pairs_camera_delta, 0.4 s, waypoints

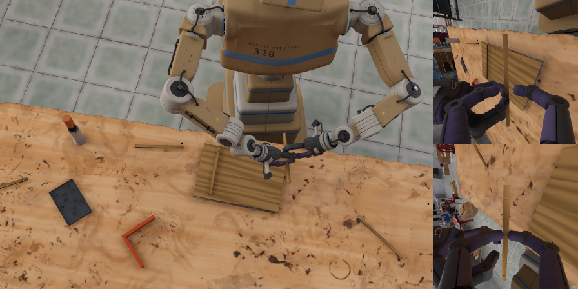R 247 64 1713, 69 25 68, -72 28 64, 5, tips 0 -12 130, 0 10 130. L 246 35 1713, -72 29 63, 69 23 68, 22, tips 0 20 130, 0 -18 130. Base. Camera 1742, 2 -37 -93

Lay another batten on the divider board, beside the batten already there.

R: position x=-19 y=+6 z=+8 rotation rx=+0.6 ry=-4.3 rz=+3.1 grip=-5 thumb thumb_x=+0 thumb_y=+2 thumb_z=-1 index index_x=+0 index_y=-4 index_z=-2 | L: position x=+29 y=-10 z=-22 rotation rx=-5.4 ry=+3.3 rz=+2.6 grip=+1 thumb thumb_x=+0 thumb_y=+0 thumb_z=+0 index index_x=+0 index_y=+0 index_z=+0 | base forward=+0 left=+0 turn_left=+0.0
